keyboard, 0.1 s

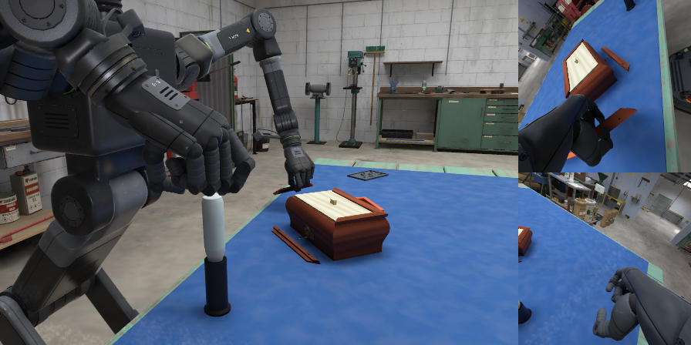R -64 125 406, 5 97 25, 98 0 -19, 20, tips 17 23 107, 17 72 107, 6 44 74, -10 40 66, -22 39 59. L 110 342 1160, 3 99 12, -32 -10 94, 0, tips 19 -38 106, 19 -53 108, 7 -45 63, -10 -43 56, -22 -42 52. Base. Camera 401, 0 24 97, 100 1 0

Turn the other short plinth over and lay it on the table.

R> x1 L> f11
